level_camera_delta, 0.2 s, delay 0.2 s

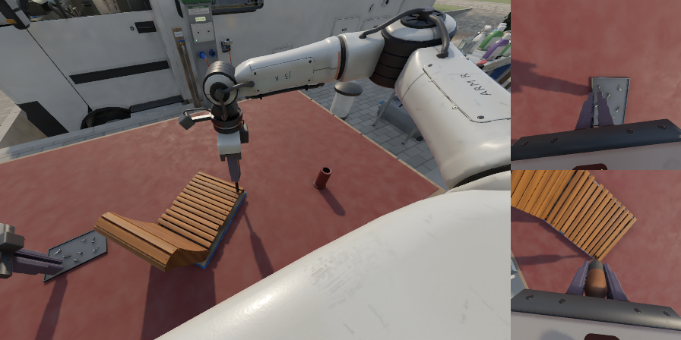R -62 399 328, 0 100 1, -13 -1 99, 33. L -532 512 97, 4 100 3, -65 0 76, 8. Base. Head -25 50. Camera 546, 0 77 64, 100 0 0

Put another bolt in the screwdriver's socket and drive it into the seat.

R501504499499500500467 L500500500500500500501 B500500500
